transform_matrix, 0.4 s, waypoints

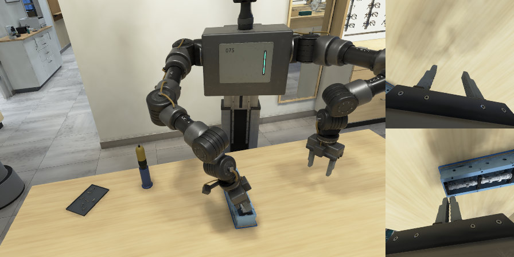R 578 -6 92, -12 43 -89, -97 -26 0, 6. L 401 270 115, 0 0 -100, 73 69 0, 60. Base. Camera 1174 -75 744, -85 -13 -51, -12 99 -7
right matrix: 0.230 -0.966 -0.118 0.578 -0.865 -0.259 0.430 -0.006 -0.446 0.004 -0.895 0.092; gripper: 0.006
left matrix: -0.687 0.727 0.003 0.401 0.727 0.687 -0.001 0.270 -0.003 0.001 -1.000 0.115; gripper: 0.060
base: 0.000 0.000 0.000

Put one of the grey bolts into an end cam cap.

right matrix: 0.232 -0.966 -0.115 0.579 -0.864 -0.258 0.432 -0.006 -0.447 -0.001 -0.894 0.091; gripper: 0.000
left matrix: -0.687 0.727 0.003 0.400 0.727 0.687 -0.001 0.269 -0.002 0.002 -1.000 0.116
